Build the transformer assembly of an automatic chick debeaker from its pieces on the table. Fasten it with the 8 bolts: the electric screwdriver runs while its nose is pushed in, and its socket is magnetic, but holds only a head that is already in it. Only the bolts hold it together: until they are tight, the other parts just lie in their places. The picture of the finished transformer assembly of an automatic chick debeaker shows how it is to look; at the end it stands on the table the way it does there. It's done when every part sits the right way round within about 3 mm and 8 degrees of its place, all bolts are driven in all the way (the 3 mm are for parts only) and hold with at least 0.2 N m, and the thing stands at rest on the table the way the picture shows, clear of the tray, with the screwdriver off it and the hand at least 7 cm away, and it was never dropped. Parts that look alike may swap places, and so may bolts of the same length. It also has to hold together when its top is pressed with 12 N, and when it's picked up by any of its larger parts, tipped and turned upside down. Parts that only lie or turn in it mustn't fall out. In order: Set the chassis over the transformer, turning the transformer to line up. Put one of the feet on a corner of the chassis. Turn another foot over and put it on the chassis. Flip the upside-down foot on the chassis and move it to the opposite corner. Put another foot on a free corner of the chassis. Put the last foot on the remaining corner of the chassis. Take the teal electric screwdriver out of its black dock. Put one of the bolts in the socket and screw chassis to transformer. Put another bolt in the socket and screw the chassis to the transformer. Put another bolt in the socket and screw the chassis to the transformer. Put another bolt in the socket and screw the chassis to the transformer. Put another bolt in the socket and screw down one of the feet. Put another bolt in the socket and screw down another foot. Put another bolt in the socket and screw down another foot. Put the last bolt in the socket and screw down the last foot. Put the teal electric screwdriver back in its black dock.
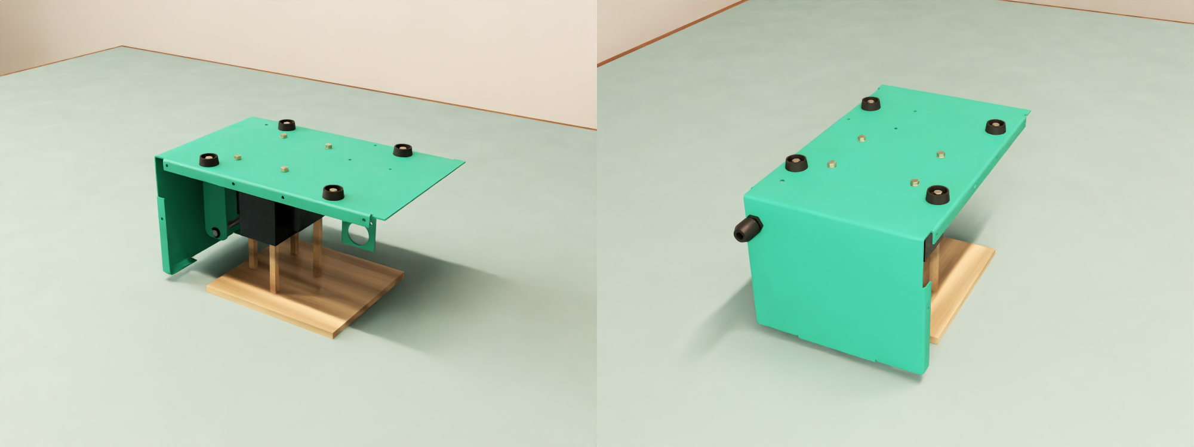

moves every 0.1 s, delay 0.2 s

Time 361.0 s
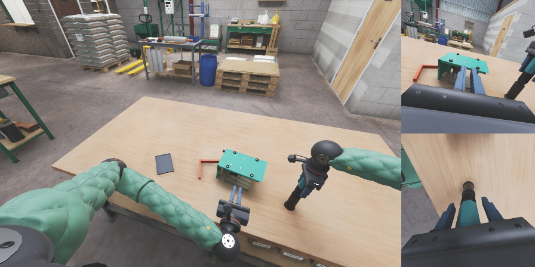C539 R603660351499600500531500595062e683574257 L535653349532502595595500468011e406637354

R499494499
R499488499
R499480499
R499472499e501488503
R498466499 Le501502501
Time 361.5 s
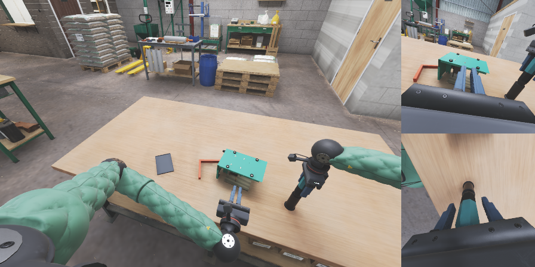C539 R603657351500600500531500595062e683572256 L535653348532502595595500468011e406637354

R498463500
R499460500
R499467498
R500474499
R499484500
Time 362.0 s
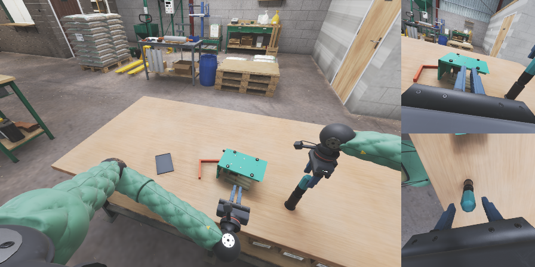C539 R603638351500600500531500595062e684563255 L535652348532502595595500468011e406637354

hold
hold
hold
hold
hold
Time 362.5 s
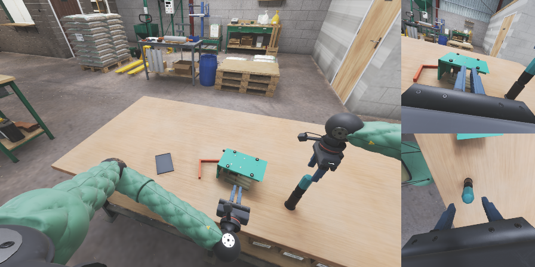C539 R603633351500600500531500595062e684562255 L535652349532502595595500468011e406637354

hold
hold
hold
hold
hold
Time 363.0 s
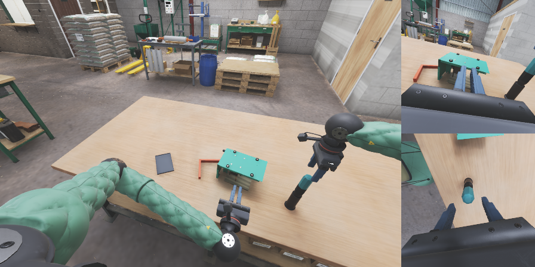C539 R603633351499600500531500595062e684562255 L535652349532502595595500468011e406637354

hold
hold
hold
hold
hold
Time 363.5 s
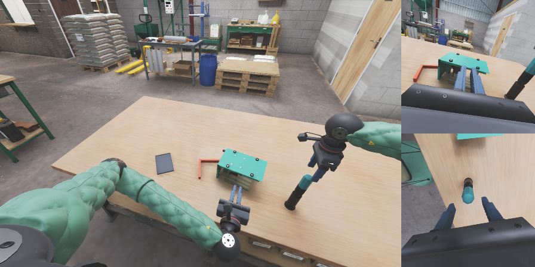C539 R603633351499600500531500595062e684562255 L535652349532502595595500468011e406637354

done
